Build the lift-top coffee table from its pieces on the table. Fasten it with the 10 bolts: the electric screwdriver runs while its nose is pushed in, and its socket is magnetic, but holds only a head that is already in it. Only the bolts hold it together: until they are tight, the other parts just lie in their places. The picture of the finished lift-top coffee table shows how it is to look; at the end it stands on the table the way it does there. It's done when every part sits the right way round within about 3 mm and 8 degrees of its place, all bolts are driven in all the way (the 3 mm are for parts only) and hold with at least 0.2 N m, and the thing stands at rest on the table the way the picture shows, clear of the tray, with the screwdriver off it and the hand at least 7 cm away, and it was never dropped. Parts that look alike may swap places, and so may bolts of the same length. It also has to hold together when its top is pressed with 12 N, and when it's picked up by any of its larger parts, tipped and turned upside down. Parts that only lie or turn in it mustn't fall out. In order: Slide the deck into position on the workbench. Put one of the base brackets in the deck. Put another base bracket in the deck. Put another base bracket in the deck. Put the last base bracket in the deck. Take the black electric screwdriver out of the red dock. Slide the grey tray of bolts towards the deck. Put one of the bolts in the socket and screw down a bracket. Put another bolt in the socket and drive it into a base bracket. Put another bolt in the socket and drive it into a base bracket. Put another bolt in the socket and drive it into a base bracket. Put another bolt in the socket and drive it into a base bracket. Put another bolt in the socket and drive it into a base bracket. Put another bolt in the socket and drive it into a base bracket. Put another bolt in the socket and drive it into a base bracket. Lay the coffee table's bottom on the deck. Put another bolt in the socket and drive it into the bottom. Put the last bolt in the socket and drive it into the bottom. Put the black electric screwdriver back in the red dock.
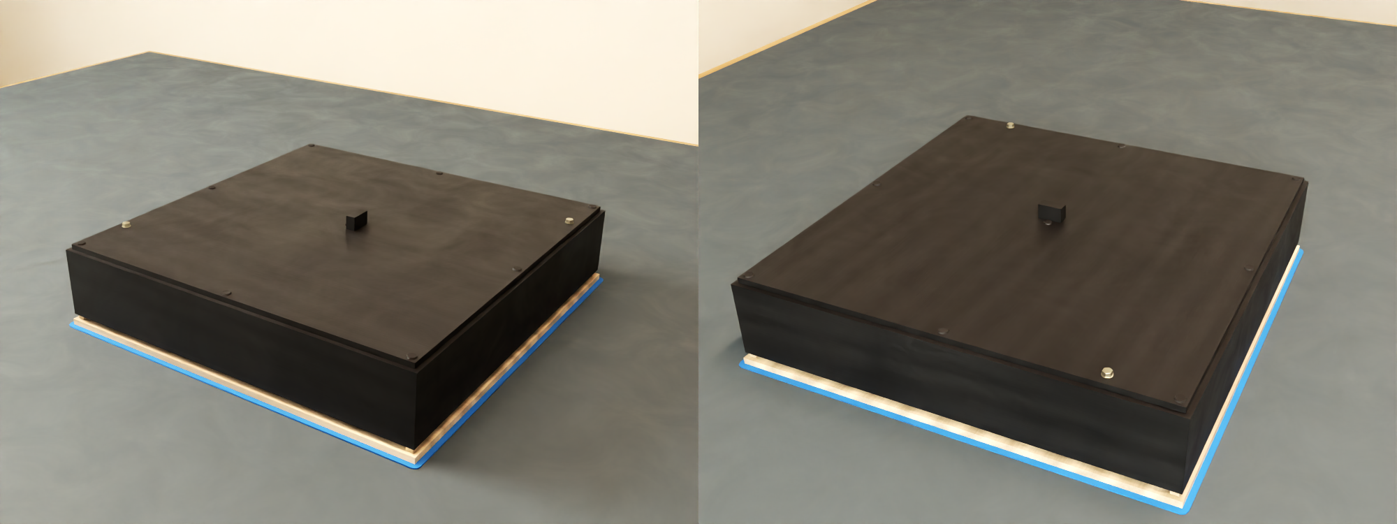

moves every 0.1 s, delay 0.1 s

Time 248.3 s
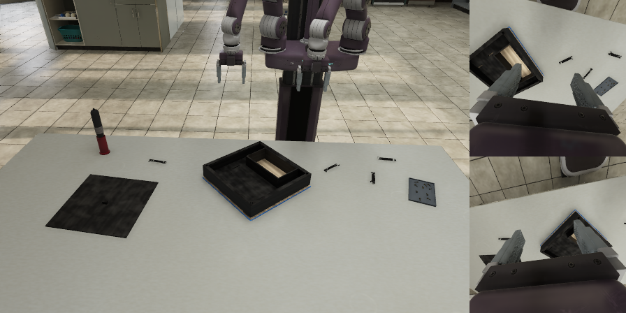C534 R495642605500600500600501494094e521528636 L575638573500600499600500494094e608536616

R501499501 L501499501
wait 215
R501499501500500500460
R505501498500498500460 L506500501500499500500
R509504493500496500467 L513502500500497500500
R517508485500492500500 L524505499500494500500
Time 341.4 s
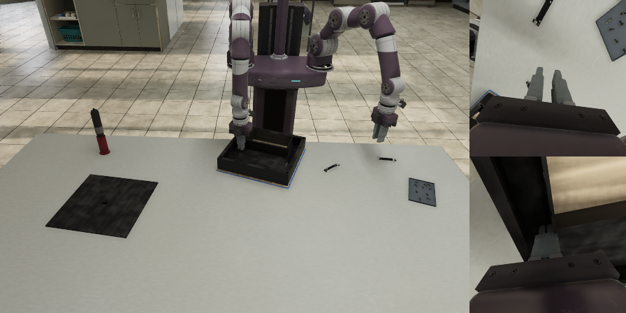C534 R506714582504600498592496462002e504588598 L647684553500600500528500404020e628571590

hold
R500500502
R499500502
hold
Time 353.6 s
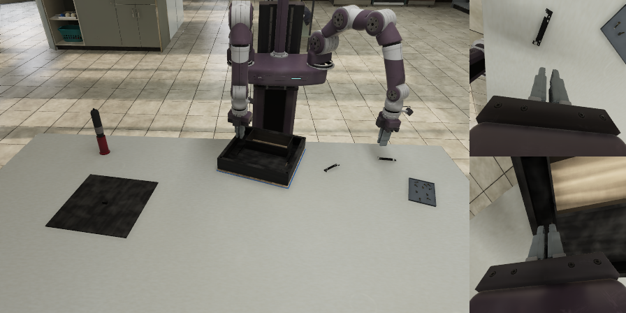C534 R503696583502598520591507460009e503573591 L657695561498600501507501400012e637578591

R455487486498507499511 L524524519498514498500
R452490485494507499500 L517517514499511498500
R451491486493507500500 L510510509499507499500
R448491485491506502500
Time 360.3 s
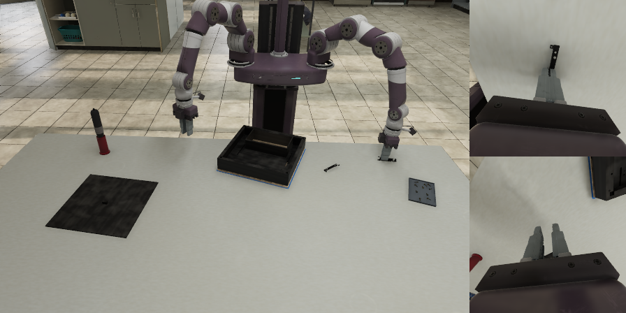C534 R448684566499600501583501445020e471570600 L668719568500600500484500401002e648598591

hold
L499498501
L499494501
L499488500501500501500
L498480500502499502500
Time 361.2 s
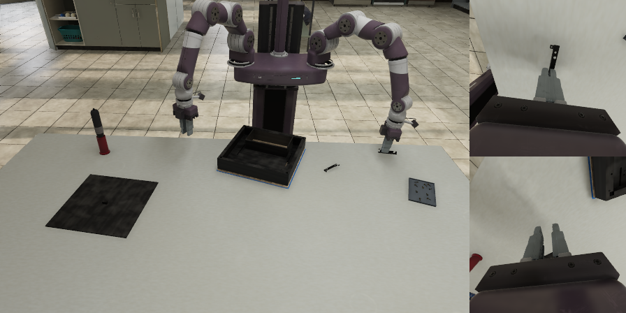C534 R448684566499600501583501445020e471570600 L664707568496600504487504401002e646590592

L461474492503489500500
L454481490503487500500
L450489489503486500500
L447495489503485499500
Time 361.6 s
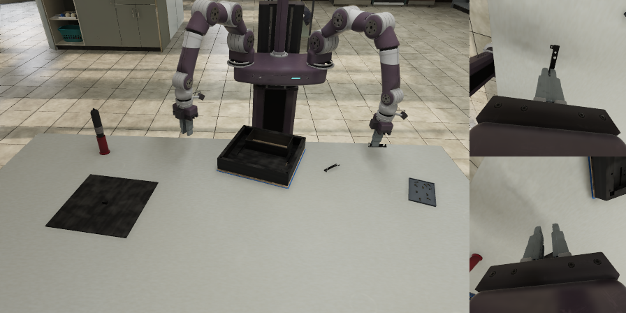C534 R448684566499600501583501445020e471570600 L648698564496600507504508400002e635579589

L446498489503486498500
L446500489502486498500
L447501489501486497500
L448501488501486497500
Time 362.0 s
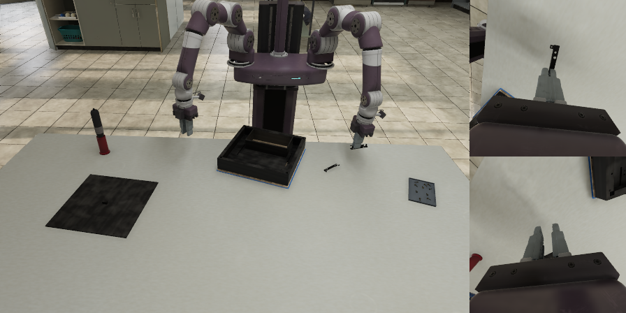C534 R448684566499600501583501445020e471570600 L626697559498599510524511404002e620577584

L450500488500487497500
L449500487499487497500
L448501486498486498500
L447501485497485498500
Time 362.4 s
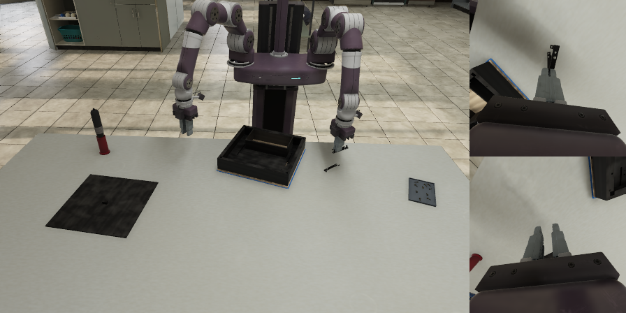C534 R448684566499600501583501445020e471570600 L605697554502599510543509410002e604578580

L446500485496485498500
L447500486495484499500
L446501486494483499500
L447501485494482500500
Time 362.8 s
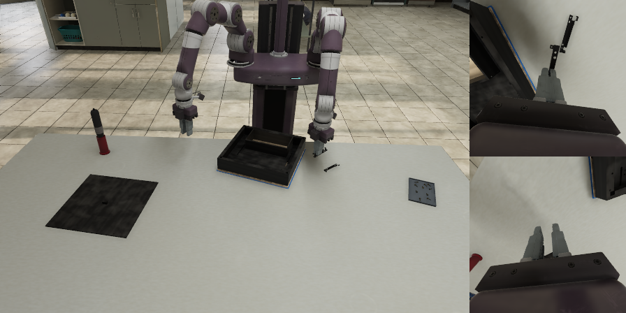C534 R448684566499600501583501445020e471570600 L583698548503600505562502422002e589580580

L447501485495482501500
L449500486496482501500
L451500487497482501500
L453500488498482501500
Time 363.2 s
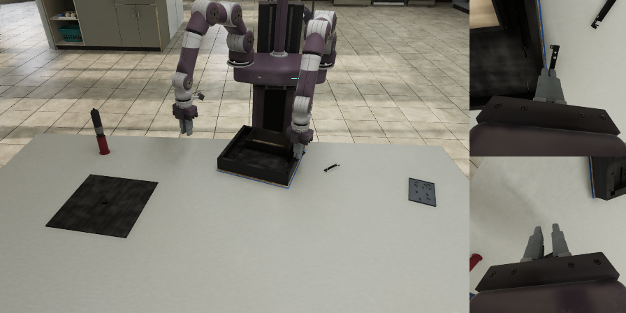C534 R448684566499600501583501445020e471570600 L561698542503600500580497440002e576584581

L456500489499483500500
L467500492499487500500
L479500495499492501500
L491499498499496501500
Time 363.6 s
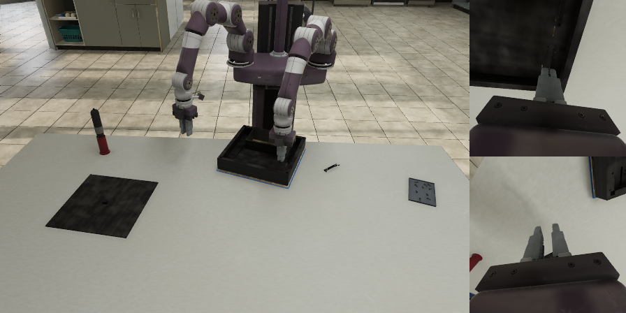C534 R448684566500600501583501445020e471570600 L544699538503600500591497459002e565591581

hold
hold
hold
hold
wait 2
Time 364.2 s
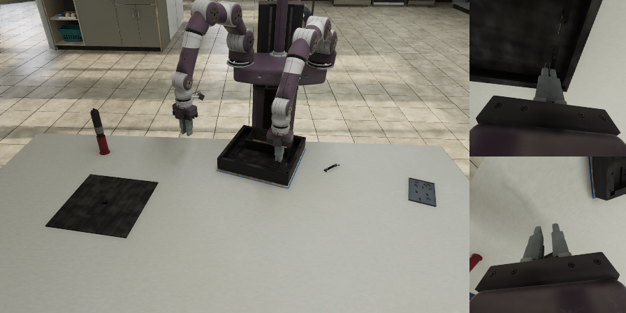C534 R448684566500600501583501445020e471570600 L544698538503600499592497460002e565591581

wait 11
L501500501
L501503501
L501507501
L501514501
L501520502
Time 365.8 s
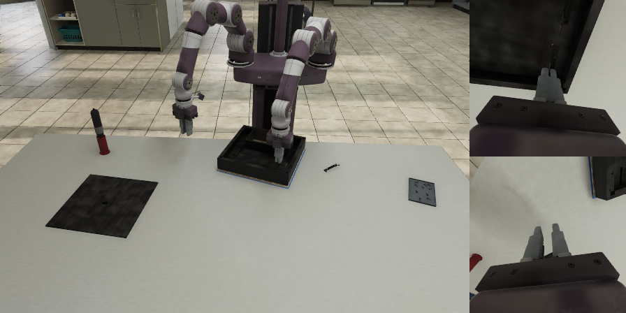C534 R448684566500600501583501445020e471570600 L544701538503600499592497460002e565593581

L501522502500500501500
L501519501
L501515501
L501513501500500500500
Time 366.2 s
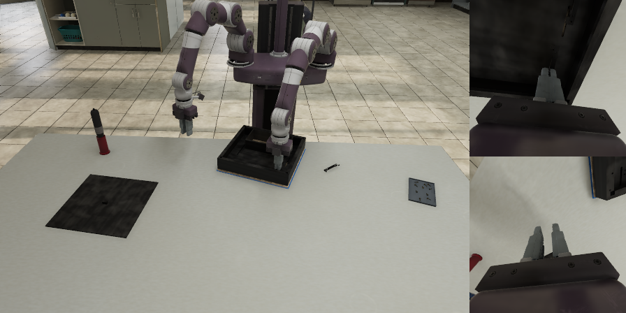C534 R448684566500600501583501445020e471570600 L544709538503600500592497460002e564600580

L501509501
L501506501
L501502501
hold
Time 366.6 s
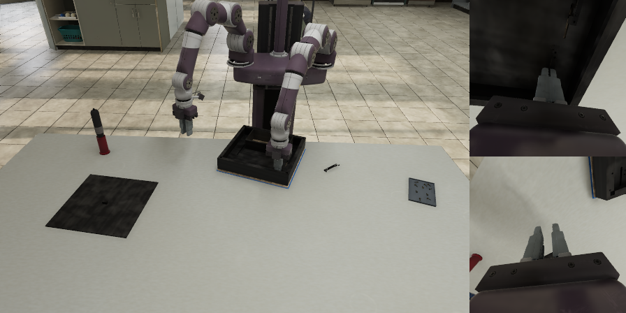C534 R448684566500600501583501445020e471570600 L544714538503600500592497460002e564604579

hold
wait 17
L501500500
L501501500
L501501500
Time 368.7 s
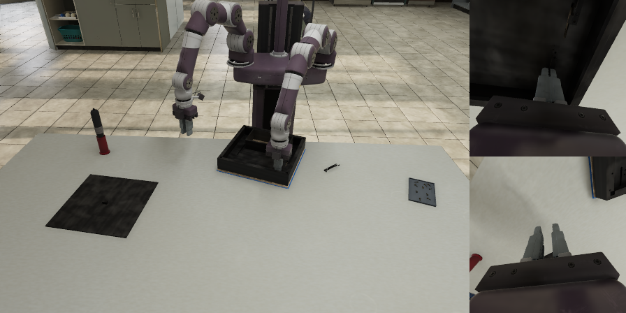C534 R448684566500600501583501445020e471570600 L544714538503600500592497460002e564604579

L501501500500501501500
hold
L502500501
L502501502
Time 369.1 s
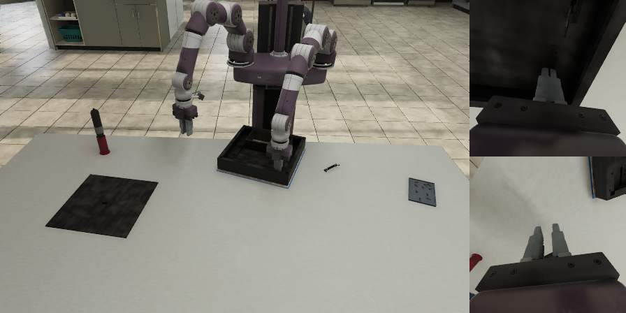C534 R448684566500600501583501445020e471570600 L544714537502600500591498459002e564605579

hold
L500501502
hold
hold
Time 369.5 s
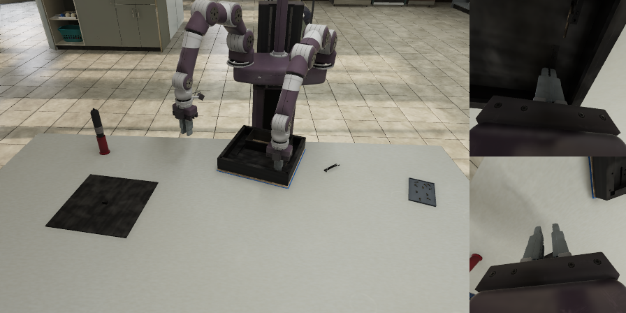C534 R448684566500600501583501445020e471570600 L544715538502600500591498459002e564605579

L500500501
L500500500
hold
L501501499
L502500499500500500500
